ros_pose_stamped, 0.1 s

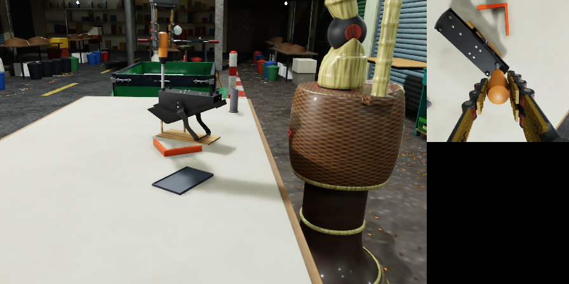R 675 14 346, 6 -2 -100, 91 41 4, 36. Base. Camera 456 1288 400, 3 -95 -31, -100 -3 1
pose: {position: {x: 0.6751, y: 0.0138, z: 0.3463}, orientation: {x: 0.543, y: 0.839, z: 0.007, w: 0.028}}
gripper: {position: 0.0361}
base: {forward: 0.0000, left: 0.0000, turn_left: 0.000}

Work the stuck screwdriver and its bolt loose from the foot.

pose: {position: {x: 0.6652, y: 0.0156, z: 0.3236}, orientation: {x: 0.543, y: 0.839, z: -0.001, w: 0.020}}
gripper: {position: 0.0204}
base: {forward: 0.0000, left: -0.0001, turn_left: 0.000}
